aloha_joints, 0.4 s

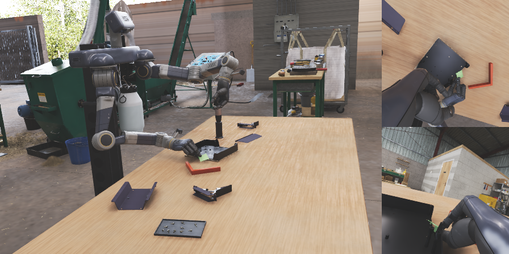R joints 68 18 -121 86 -72 -67 123, 513 -120 26, 74 0 -67, 59 -48 65, 0, tips 15 37 124, 17 49 125, 7 44 71, -10 41 63, -21 39 57. L joints 8 84 -64 41 94 -101 98, 568 -18 261, -42 -80 -43, -19 -38 90, 9, tips 15 -29 125, 15 -64 125, 6 -44 74, -10 -40 66, -21 -39 59. Torso joints 560. Base. Camera 1126 -1709 580, -37 90 -23, 93 36 -6
[0.142, 1.470, -1.109, 0.723, 1.643, -1.756, 1.705, 0.10, 0.015, -0.029, 0.125, 0.015, -0.064, 0.125, 0.006, -0.044, 0.074, -0.010, -0.040, 0.066, -0.021, -0.039, 0.059, 1.190, 0.313, -2.120, 1.493, -1.248, -1.161, 2.142, 0.00, 0.015, 0.037, 0.124, 0.017, 0.049, 0.125, 0.007, 0.044, 0.071, -0.010, 0.041, 0.063, -0.021, 0.039, 0.057, 0.560, 0.000, 0.000, 0.000]

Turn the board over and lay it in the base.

[0.143, 1.470, -1.109, 0.724, 1.643, -1.756, 1.705, 0.10, 0.015, -0.029, 0.125, 0.015, -0.064, 0.125, 0.006, -0.043, 0.074, -0.010, -0.040, 0.066, -0.021, -0.039, 0.059, 1.208, 0.338, -2.128, 1.583, -1.198, -1.175, 2.064, 0.00, 0.016, 0.049, 0.120, 0.018, 0.042, 0.123, 0.007, 0.044, 0.066, -0.010, 0.041, 0.060, -0.020, 0.040, 0.054, 0.560, 0.000, 0.000, 0.000]
